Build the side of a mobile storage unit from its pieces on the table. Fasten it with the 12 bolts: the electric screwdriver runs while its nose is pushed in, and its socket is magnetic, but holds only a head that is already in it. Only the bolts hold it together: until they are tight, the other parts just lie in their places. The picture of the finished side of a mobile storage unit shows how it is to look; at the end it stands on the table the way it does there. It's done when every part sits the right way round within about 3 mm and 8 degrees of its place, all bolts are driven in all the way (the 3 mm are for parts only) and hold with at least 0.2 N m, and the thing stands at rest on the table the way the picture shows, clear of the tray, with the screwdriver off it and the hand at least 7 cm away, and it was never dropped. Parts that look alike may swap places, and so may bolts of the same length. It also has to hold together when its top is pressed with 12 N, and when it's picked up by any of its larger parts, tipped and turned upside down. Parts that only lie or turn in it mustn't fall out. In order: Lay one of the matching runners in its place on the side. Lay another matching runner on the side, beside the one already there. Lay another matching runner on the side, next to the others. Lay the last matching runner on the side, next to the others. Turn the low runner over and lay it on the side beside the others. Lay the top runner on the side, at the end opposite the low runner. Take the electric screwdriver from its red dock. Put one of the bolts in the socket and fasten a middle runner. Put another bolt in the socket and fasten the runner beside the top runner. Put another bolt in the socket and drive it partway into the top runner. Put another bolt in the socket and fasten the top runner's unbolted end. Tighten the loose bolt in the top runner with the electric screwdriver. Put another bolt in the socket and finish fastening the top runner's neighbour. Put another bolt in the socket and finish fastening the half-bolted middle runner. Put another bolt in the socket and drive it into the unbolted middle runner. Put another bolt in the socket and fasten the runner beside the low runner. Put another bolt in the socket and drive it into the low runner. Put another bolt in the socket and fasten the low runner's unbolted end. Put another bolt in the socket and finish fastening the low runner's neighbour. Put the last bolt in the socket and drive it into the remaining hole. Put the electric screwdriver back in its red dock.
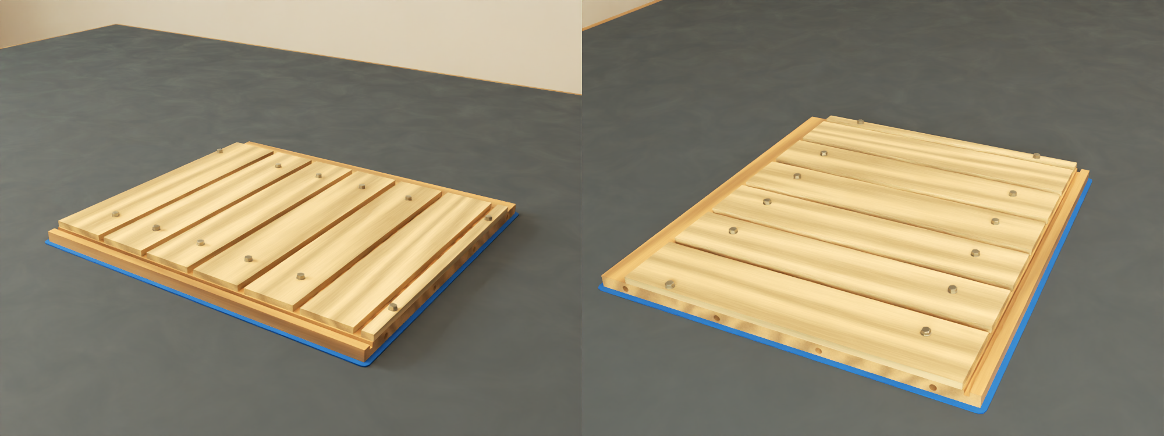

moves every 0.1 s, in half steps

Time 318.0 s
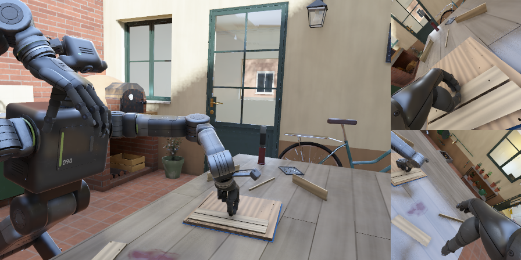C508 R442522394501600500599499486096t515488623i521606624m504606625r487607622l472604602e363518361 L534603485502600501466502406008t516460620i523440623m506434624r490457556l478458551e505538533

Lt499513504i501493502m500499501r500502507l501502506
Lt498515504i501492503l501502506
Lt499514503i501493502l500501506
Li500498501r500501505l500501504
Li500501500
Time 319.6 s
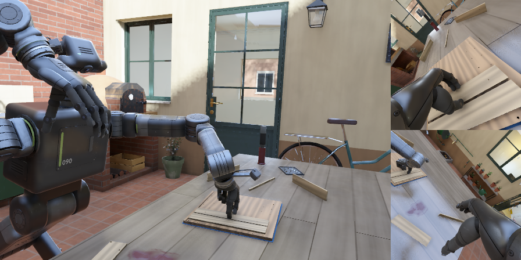C508 R442522393501600500599499486096t515488623i521606624m504606625r487607622l472604602e363518361 L534603485501600501466501406028t515475624i524433625m506432625r490460566l479461560e505538533

Lt500506500i500491501m500495499
Lt500507500m500495500
Lt500507501i500499500
Lt500508501i500501500m500499501
hold
Lt500508501i500501500
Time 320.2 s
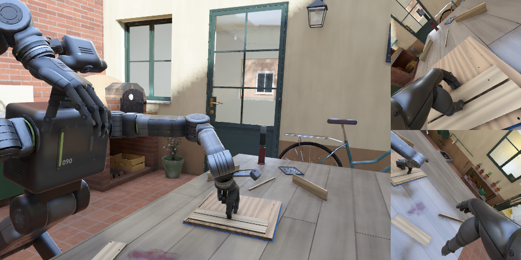C508 R442522394501600500599499486096t515488623i521606624m504606625r487607622l472604602e363518361 L534603485501600501466501406037t515477624i524426626m506426626r490460566l479461560e505538533

Lt500509501
hold
Lt500509501
Lt500510501
hold
Lt500511501
hold
Lt500511501
Lt500512501
hold
Lt500512501
Lt500513501
hold
hold
Lt500513501
hold
Lt500514501
hold
hold
hold
hold
hold
hold
Lt501515501
Lt501515500
hold
hold
hold
hold
hold
hold
hold
hold
hold
Lt501515501
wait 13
Ri501500500r500492501l500499501
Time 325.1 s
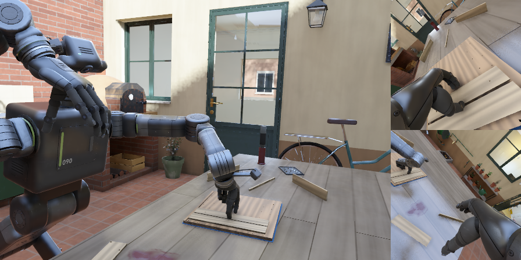C508 R442522394501600500599499486096t515488623i521606624m504606625r487607622l472604602e363518361 L535603486501600501466501406039t515480624i524426626m506426626r490460566l479461560e505538534

Ri502500500m501500500r500462496l502480507
Ri502500500m502500500r502437471l505448498
Rr502447450l507438471
Rr502474452l505459452
Rr501496473
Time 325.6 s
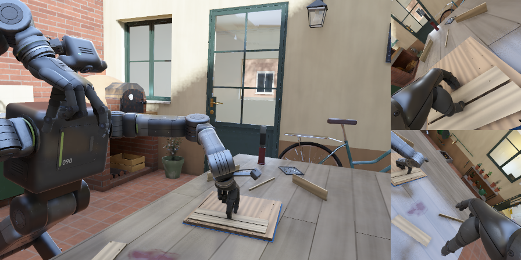C508 R442522394501600500599499486096t515488623i523606624m506606625r489540576l479538578e363518361 L535603486501600501466501406039t515480624i524426626m506426626r490460566l479461560e505538534

Rl500500483
hold
Rr500500499l501500498
hold
Rl500501499
hold
Rt500503501i501494501m500497500 L496500495t501514501
Rt500508501i501489501m500492500 L496482495e499480494
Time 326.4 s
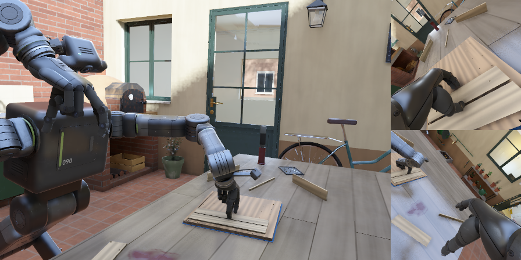C508 R442522394501600500599499486096t515488623i523604625m506606625r490540566l478539560e363518361 L535603486501600501466501406040t515480624i524426626m506426626r490460566l479461560e505538534

Rt500512501i500486501m500488500 L495462494e497460495
Rt500512500i500488500m500488500 L493448495e497448495
Rt500511500i500489500m500488500 L491446504500502500500t499493500e496446500
Rt500512500i500489500m500488500 L486446511500512500500t499488500e493438512
Rt500514500i500488500m500488500 L477446518500524500500t499489499e488426526
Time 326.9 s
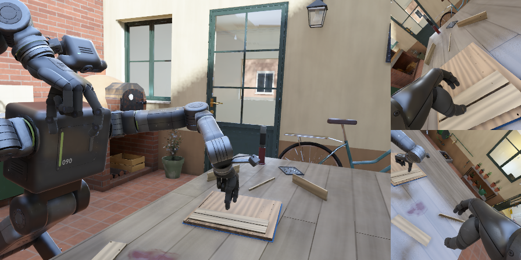C508 R442521393501600500599499486064t515506624i524584626m506587625r490540566l478539560e363518361 L533591485501600501462501407045t515486625i524426626m506426626r490460566l479461560e504525534

Rt500512500i500488500m501488500 L462448527501540502500t500494499e484428545
Rt500511500i500495500m501488500e502500499 L450446533501552502500
Rt500508500i500495500m500495500 L444446536499558503500e483454579
Rt500502500i500497500m500495500e506508499 L443458539501560502500
Rt500503500 L447446537500558500500e473468586
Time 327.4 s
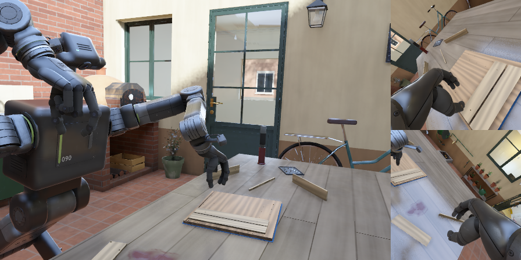C508 R442522394501600500599499486037t515521624i524572626m506573625r490540566l478539560e362517362 L522579492501600500429501429039t515480624i524426626m506426626r490460566l479461560e499511552

Rt500505499i500496499m500495499r500500499l501500499 L444452540501558502500
Rt501515497i499492498m500492498r500500497l501500497 L444442540499558503500
Rt500501500i500501500m500501500r500500499l501500500 L440446542499558503500
Rt500496501i500503501m500503501r500500501l500500501 L440450542501558502500e455502595
L443454539501556502500
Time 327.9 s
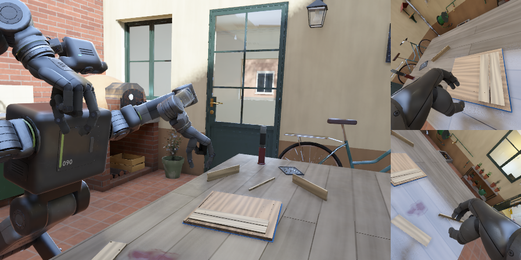C508 R442521394501600500599499486028t515527624i524569625m507569625r490540565l479539559e363518361 L506565503500600500402500481039t515480624i524426626m506426626r490460566l479461560e489508577

L465472524501536502500
hold
L500498500
hold
hold
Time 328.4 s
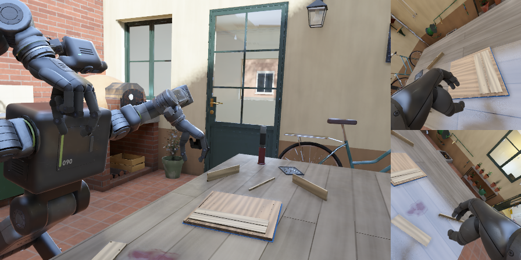C508 R442522394501600500599499486032t515523624i524570626m506570625r490540566l479539560e363518361 L501562506500600500400500497039t515480624i524426626m506426626r490460566l479461560e486510584

hold
R501500506504500500500
R506502513509500500500
R513506518515500499500
R517508525523500498500
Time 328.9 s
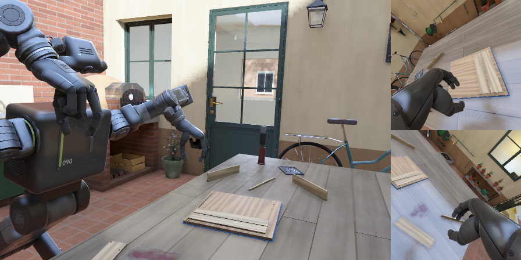C508 R443522395501600505599500486032t515523624i524570626m506570625r490540566l479539560e364518361 L501561506499600500400499496039t515480624i524426626m506426626r490460566l479461560e486510584

R520510532532502498500e499506498
R525508537539504499500
R528508544547504500500
R533506549555506500500e504514498
R537498549563510503500
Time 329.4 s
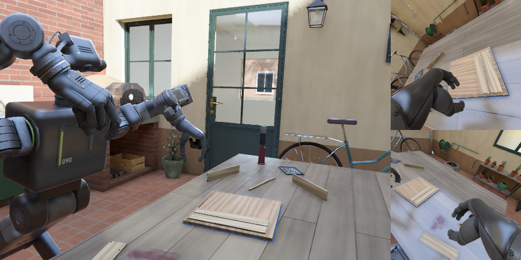C508 R451525408502590543599505484032t515523624i524570626m506570625r490540566l479539560e365521361 L501562506499600500400499496039t515480624i524426626m506426626r490460566l479461560e486510584

R541490547569516504500
R543482543577520507500e505518496
R546478535585522510500
R554472520592528515500e503522496
R563472501598532519500
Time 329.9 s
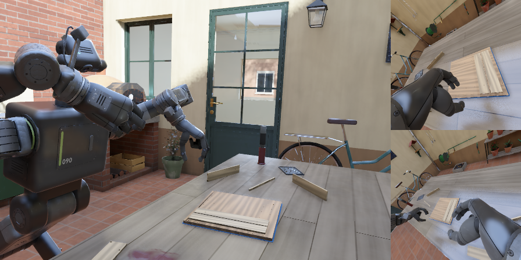C508 R462519419508548587595524478032t515523624i524570626m506570625r490540566l479539560e367526360 L501561506499600500400499496039t515480624i524426626m506426626r490460566l479461560e485509584

R569470478604538523500e503524496
R577480452607542528500
R581490423609546532500
R581510396612552534500e502526499
R578542371616556537500
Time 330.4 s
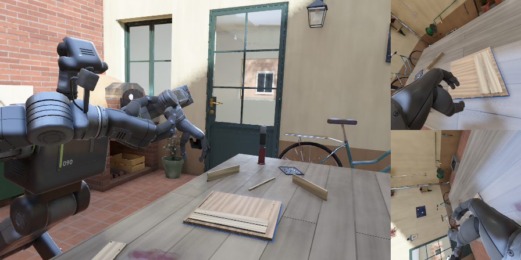C508 R483511407542464584576564489032t515523624i524570626m506570625r490540566l479539560e368533359 L501561506499600500400499496039t515480624i524426626m506426626r490460566l479461560e486510584

R569576349616562537500
R556610337617566539500
R539618343614568534500
R522612363612566530500 L498498501
R508606389608564525500e522514500
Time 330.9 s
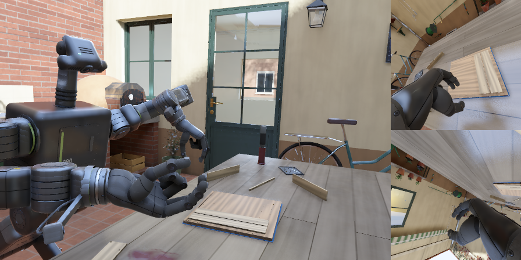C508 R500537359582447477558574535032t515523624i524570626m506570625r490540566l479539560e369540359 L501562506499600501400499496039t515480624i524426626m506426626r490460566l479461560e486510584

R496610418602564526500
R482632440599564530500
R467636460594562532500e528516502
R454628474589560532500
R447596479583554524500
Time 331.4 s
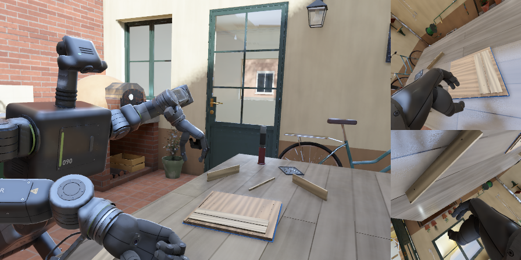C508 R493574341553517417569549554032t515523624i524570626m506570625r490540566l479539560e376544359 L501562506499600500400499496039t515480624i524426626m506426626r490460566l479461560e486510584

R449560478576550514500
R455538480572548507500
R460524486569546504500
R466516494566542503500
R470510501563538503500
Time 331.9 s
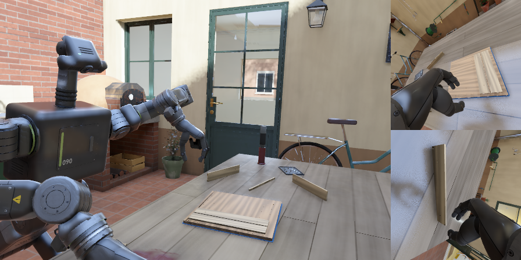C508 R481587337519568429586524545032t515523624i524570626m506570625r490540566l479539560e375544359 L501561506499600500400499496039t515480624i524426626m506426626r490460566l479461560e486510584

R473504509559534502500
R476498514554530501500e496492500
R480494519549528501500
R486488518545524501500
R488488517540520500500
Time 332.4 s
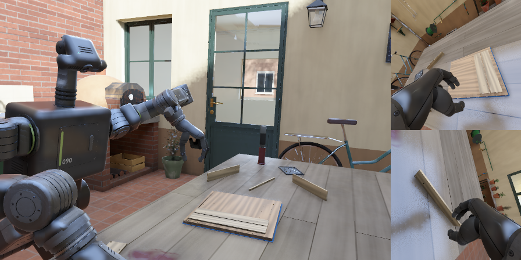C508 R474588342502596472597505524032t515523624i524570626m506570625r490540566l479539560e374543359 L501562506499600500400499496039t515480624i524426626m506426626r490460566l479461560e485509584

R492486515536518500500
R492486515530514501500
R494486512522510500500
R495488509518508500500
R496490506513506500500
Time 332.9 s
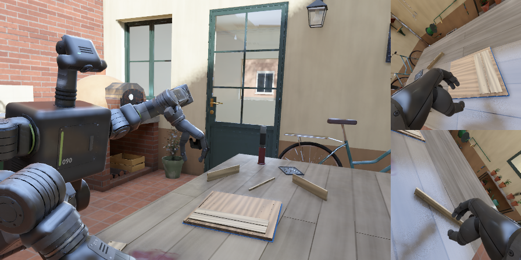C508 R473585346500600497599501513032t515523624i524570626m506570625r490540566l479539560e374543359 L501562506499600500400499496039t515480624i524426626m506426626r490460566l479461560e485509584

R498494505
hold
R499498503500500500500
hold
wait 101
R509502509
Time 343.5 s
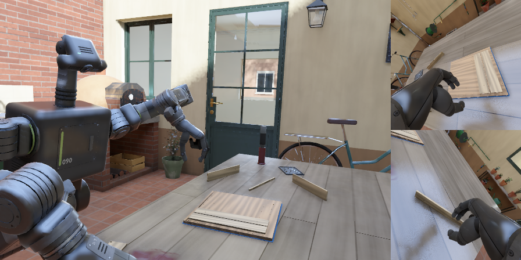C508 R472585347500600500599500512032t515523624i524570626m506570625r490540566l479539560e374543359 L501562506499600500400499496039t515480624i524426626m506426626r490460566l479461560e485509584

R532516520e528500502
R550528529500498500500
R558530532
R547534528500498500500t500501500i500499500m500499500
R532540520t500509499i500495499m500496499r500500499l500500499
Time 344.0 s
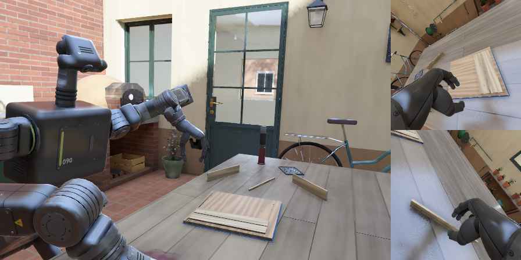C508 R485593354499600500599501513031t515524624i524570626m506570625r490540566l479539560e384545360 L501562506499600501400499496039t515480624i524426626m506426626r490460566l479461560e486509584

R514542511t501519495i499490498m500491497r500500497l500500497
R501540506t503531488i498484495m499485494l501500497
R493528503t505537482i498480493m499481492r500500497
R485514501t503526486i498485494r500500497l501501498
R479510499t498480507i501507503m500506504r500500502l500500502
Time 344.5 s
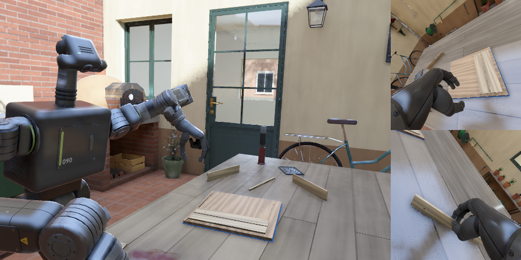C508 R485600355500600500599500513000t517546618i523560623m506560622r490540562l479540556e385549361 L501561506499600500400499496039t515480624i524426626m506426626r490460566l479461560e485509584

R479512497t498475507i501508502m500507504r500501503
R479516497t498469506i502513502m500513504l500500502
R484504499t500484501i501509500m500509501r500500502l500500502
R487504500t500501500i500501500m500501500
R489506501t500502499i499502500m500502499
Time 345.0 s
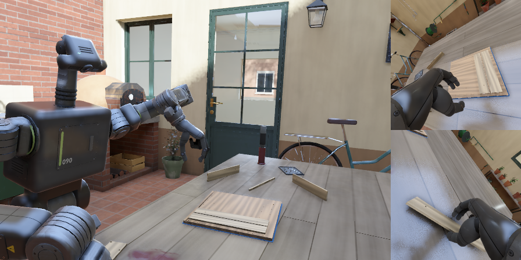C508 R481603354500600500599500513036t515520625i524571625m506571626r490540566l479539560e381549360 L501561506499600500400499496039t515480624i524426626m506426626r490460566l479461560e485509584

R492508502i499502500m500503499
R494508501t500492500i500509500m500509500
R496506500t500488500i500513500m500513500
R496502500
R496498500
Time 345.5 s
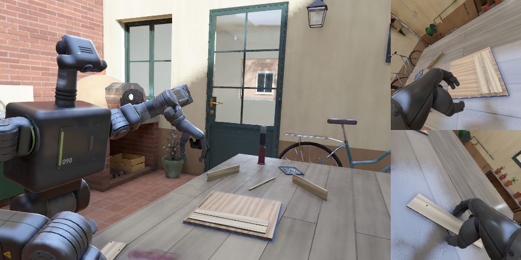C508 R479605354499600500599501514058t515511625i524584626m506584625r490540566l479539560e380550360 L501562506499600500400499496039t515480624i524426626m506426626r490460566l479461560e485509584

R496496500
hold
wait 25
Rt500502500i500499500m500499500
R505498502500498500500t500504500i500495500m500495500
R515498504499494498500
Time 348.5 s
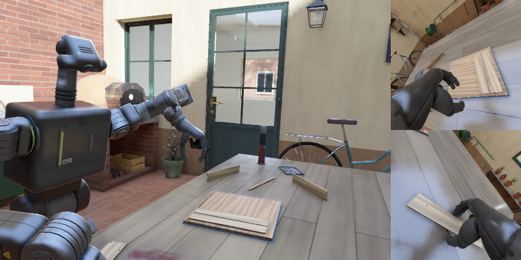C508 R480605354500600500599500514056t515511624i524582625m506583625r490540566l479539560e380550360 L501561506499600500400499496039t515480624i524426626m506426626r490460566l479461560e485509584

R516500506t501507500i500498500m500497500r500500499l500500499
R506500504500498500500t501517498i500494500m500494499r500500497l500500497
Rt500499500i500499500m500499500r500500499l501500500
R498498501t500495500r500500501l500500501
Re502494499
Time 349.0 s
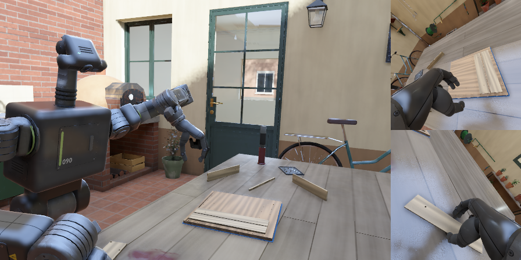C508 R482605354500600500599500516049t515515624i524579625m506579625r490540565l479539559e382551361 L501562506499600500400499496039t515480624i524426626m506426626r490460566l479461560e485509584

Rt500497500m500501500
hold
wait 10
R499500503
R498504501
R498506501
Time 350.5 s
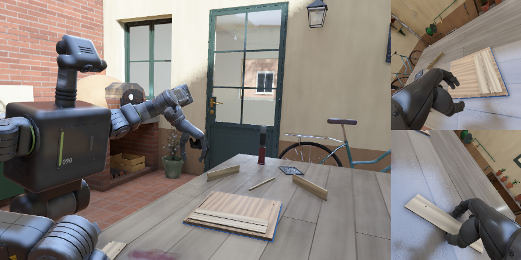C508 R482606354500600500599500516051t515514624i524580625m506580625r490540566l478539560e382550361 L501562506499600500400499496039t515480624i524426626m506426626r490460566l479461560e485509584

R498508501
R498508501
R498496501i500501500
Rm500501500
hold
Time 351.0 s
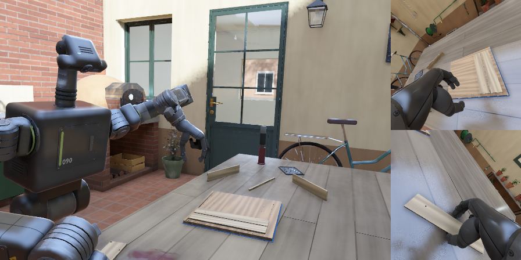C508 R482606354500600500599500516052t515514624i524580625m506580625r490540566l478539560e382551361 L501562506499600501400499496039t515480624i524426626m506426626r490460566l479461560e486509584

R498498501
hold
hold
Rt500503500i500497500m500497500
Rt500505500i500495500m500495500
Rt500505500i500495500
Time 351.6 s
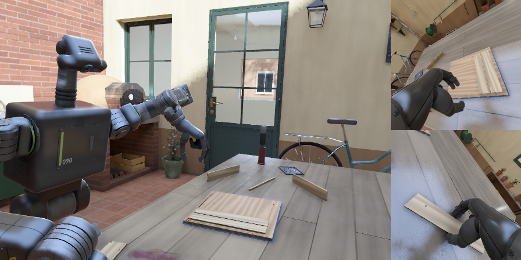C508 R482606354500600500599500516047t515516624i524578625m506578625r490540566l478539560e382551361 L501562506499600500400499496039t515480624i524426626m506426626r490460566l479461560e485509584

Rt500504500i500495500m500495500
Rt500504500i500495500m500495500
Rt500504500i500495500m500495500
Rt500499500i500495500m500495500
Rt500504499i500498499m500499499
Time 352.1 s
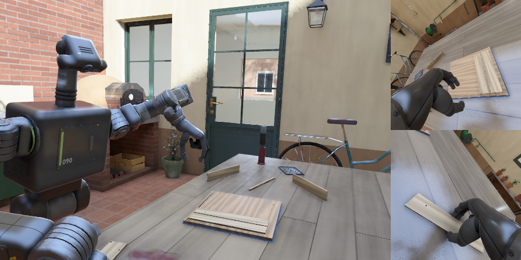C508 R482606354500600500599500516038t515518625i524571626m506571625r490540566l478539560e382551361 L501562506499600500400499496039t515480624i524426626m506426626r490460566l479461560e485509584

Rt500508499i500498499m500498499r500500498l501500498
Rr500500497
R499496503t501508499i500497500m500498500l501500497
Rm500497500r500501498
R498498501i500496500r500501498l500501498
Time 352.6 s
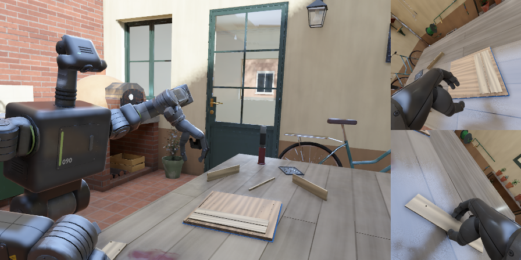C508 R482606354500600500599500516030t515525624i524570625m506570625r490540563l479539557e382550361 L501562506499600500400499496039t515480624i524426626m506426626r490460566l479461560e485509584

Rt500504500m500497500
Rt500505499i499497499m500496499
Rt500506499i499497499r500501498l500500499
Rt500507499i499497500m500496499
Rt500509498i500497500r499501498l500500498
Rt500510498m500495499r499500498
Rt501511497i500496499m500494498l500501498
Rt501512497r500501498
Rt501513497i499495499m499493498
Rt501514496r500501498l500500499
hold
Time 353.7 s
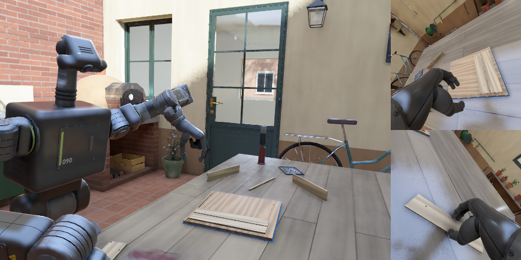C508 R482606354500600500599500516027t515525624i523567625m506569625r490543557l478541552e382550361 L501562506499600500400499496039t515480624i524426626m506426626r490460566l479461560e486509584

Rl500501499
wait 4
R498494501
R498474501
R498454501i500494498m500493497
R497444499
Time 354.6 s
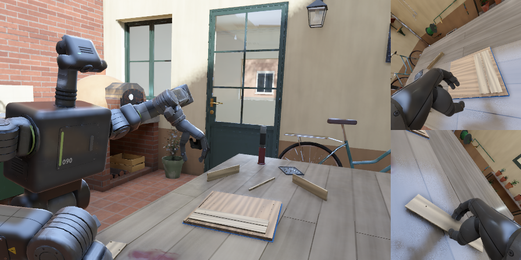C508 R481601354500600500599500516027t515526624i523567625m506569625r490543556l478542551e382549360 L501562506499600501400499496039t515480624i524426626m506426626r490460566l479461560e486509584

R496450497500502500500
R496458491500504500500
R492466484500514500500
R489476477500536500500
R483482470500556500500
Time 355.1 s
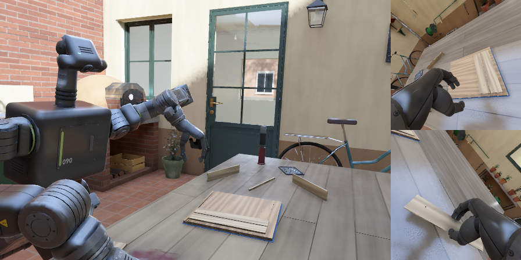C508 R480592351500600500600500508027t515526624i523567625m506569625r490543556l478542551e379545360 L501562506499600500400499496039t515480624i524426626m506426626r490460566l479461560e485509584

R481490460500564500500
R481494456500562500500e486486498
R480496454500562500500
R476496456498564501500
R475496454498566501500
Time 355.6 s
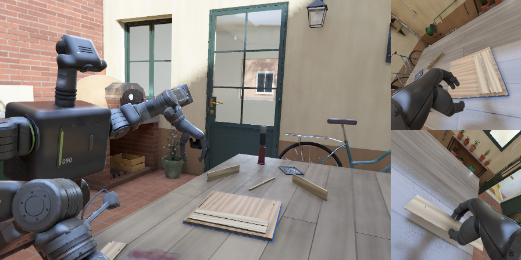C508 R475591339499600500586500448027t515526624i523567625m506569625r490543556l478542551e375543359 L501562506499600500400499496039t515480624i524426626m506426626r490460566l479461560e485509584

R478494455500564500500
R479496457500564500500
R479500457498564501500e523496502
R481500456498562501500
R481500456500564500500
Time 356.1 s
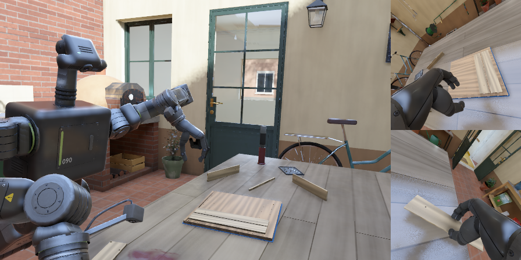C508 R469590326499600500543500410027t515526624i523567625m506569625r490543556l478542551e379542359 L501561506499600500400499496039t515480624i524426626m506426626r490460566l479461560e485509584

R481498456500564500500
R479496452498564501500
R479496452498562501500e546494509
R477496453498562501500
R475496454500562500500
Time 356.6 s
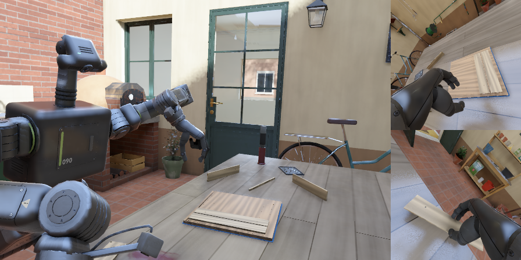C508 R464590314499600500487500401027t515526624i523567625m506569625r490543556l478542551e391542361 L501562506499600501400499496039t515480624i524426626m506426626r490460566l479461560e486509584

R480496463500554500500
R489496481498530501500
R496496495
hold
R499498503500500500500
